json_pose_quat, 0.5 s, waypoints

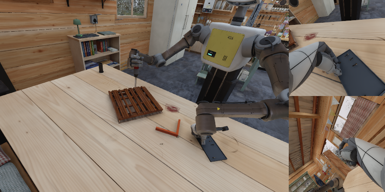R 667 -116 342, -33 91 23, 91 23 35, 0, tips 25 82 121, 26 84 102, 6 44 77, -12 37 71. L 535 299 6, -18 29 -94, 55 82 15, 0, tips 18 -41 122, 19 -61 123, 7 -47 80, -11 -44 72. Base. Camera 1104 475 605, -50 -65 -57, -83 55 9
{"right": {"position": [0.667, -0.116, 0.342], "rotation": [0.548, -0.256, -0.563, -0.563], "gripper": 0.000, "thumb": [0.025, 0.082, 0.121], "index": [0.026, 0.084, 0.102], "middle": [0.006, 0.044, 0.077], "ring": [-0.012, 0.037, 0.071]}, "left": {"position": [0.535, 0.299, 0.006], "rotation": [0.130, -0.274, -0.946, -0.116], "gripper": 0.000, "thumb": [0.018, -0.041, 0.122], "index": [0.019, -0.061, 0.123], "middle": [0.007, -0.047, 0.080], "ring": [-0.011, -0.044, 0.072]}, "base": [0.000, 0.000, 0.000]}

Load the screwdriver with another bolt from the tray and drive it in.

{"right": {"position": [0.668, -0.116, 0.342], "rotation": [0.552, -0.257, -0.560, -0.562], "gripper": 0.001, "thumb": [0.028, 0.096, 0.109], "index": [0.025, 0.078, 0.100], "middle": [0.005, 0.046, 0.074], "ring": [-0.013, 0.040, 0.067]}, "left": {"position": [0.539, 0.305, 0.002], "rotation": [0.129, -0.277, -0.944, -0.121], "gripper": 0.001, "thumb": [0.018, -0.040, 0.122], "index": [0.018, -0.064, 0.126], "middle": [0.007, -0.047, 0.081], "ring": [-0.011, -0.043, 0.071]}, "base": [0.000, 0.000, 0.001]}
